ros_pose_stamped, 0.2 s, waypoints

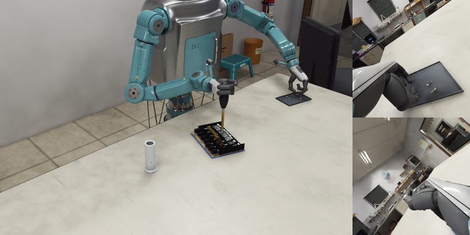R 528 -169 227, 86 50 10, 49 -87 5, 0, tips 36 63 103, 19 34 72, 6 33 71. L 470 354 19, 4 -17 -98, -100 -5 -3, 3, tips 18 -34 107, 18 -60 108, 6 -44 74. Base. Camera 1350 -1232 823, -65 58 -48, 67 75 0
right_pose: {position: {x: 0.5276, y: -0.1688, z: 0.2274}, orientation: {x: -0.644, y: -0.191, z: -0.720, w: 0.173}}
right_gripper: {position: 0.0000}
right_thumb: {thumb_x: 0.0360, thumb_y: 0.0630, thumb_z: 0.1025}
right_index: {index_x: 0.0195, index_y: 0.0344, index_z: 0.0723}
right_middle: {middle_x: 0.0055, middle_y: 0.0334, middle_z: 0.0712}
left_pose: {position: {x: 0.4696, y: 0.3543, z: 0.0191}, orientation: {x: 0.720, y: -0.689, z: 0.074, w: 0.048}}
left_gripper: {position: 0.0029}
left_thumb: {thumb_x: 0.0175, thumb_y: -0.0338, thumb_z: 0.1067}
left_index: {index_x: 0.0181, index_y: -0.0599, index_z: 0.1080}
left_middle: {middle_x: 0.0064, middle_y: -0.0436, middle_z: 0.0743}
base: {forward: 0.0000, left: 0.0000, turn_left: 0.000}

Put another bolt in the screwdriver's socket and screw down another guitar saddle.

right_pose: {position: {x: 0.5274, y: -0.1683, z: 0.2245}, orientation: {x: -0.646, y: -0.189, z: -0.719, w: 0.175}}
right_thumb: {thumb_x: 0.0340, thumb_y: 0.0654, thumb_z: 0.1013}
right_index: {index_x: 0.0224, index_y: 0.0444, index_z: 0.0564}
right_middle: {middle_x: 0.0055, middle_y: 0.0436, middle_z: 0.0565}
left_pose: {position: {x: 0.4694, y: 0.3544, z: 0.0191}, orientation: {x: 0.720, y: -0.689, z: 0.074, w: 0.048}}
left_gripper: {position: 0.0030}
left_thumb: {thumb_x: 0.0176, thumb_y: -0.0339, thumb_z: 0.1067}
left_index: {index_x: 0.0180, index_y: -0.0598, index_z: 0.1079}
left_middle: {middle_x: 0.0064, middle_y: -0.0438, middle_z: 0.0738}
